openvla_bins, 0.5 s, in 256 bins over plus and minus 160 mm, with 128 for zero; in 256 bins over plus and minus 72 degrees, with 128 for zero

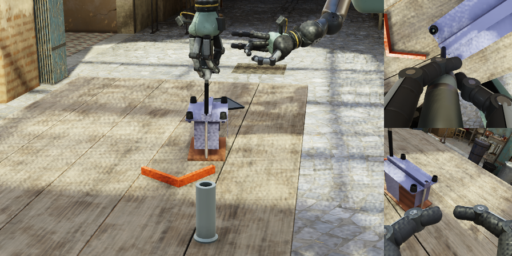R 175 -215 1895, -85 36 -37, -52 -56 64, 12, tips 0 -16 129, 23 102 129, 0 14 131, -23 103 129. L 42 -153 1605, 3 95 30, 66 -25 71, 24, tips 0 15 144, 23 7 142, 0 -27 149, -23 7 143. Camera 568, -1 -96 -29

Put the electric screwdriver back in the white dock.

128 128 128 128 128 128 25 128 128 128 128 128 128 128 128 128 128 128 128 127 123 127 128 128 128 18 128 128 128 128 127 130 128 128 128 128 128 128
